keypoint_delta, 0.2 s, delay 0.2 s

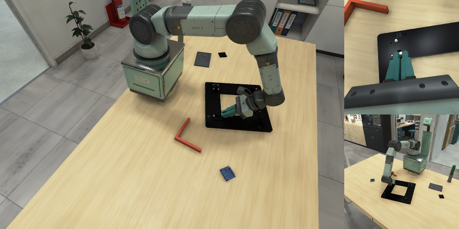R 245 701 545, -70 71 12, 10 -6 99, 6. Camera 743, -1 79 61, 100 1 0

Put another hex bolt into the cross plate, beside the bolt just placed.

R500504501501500504500501495
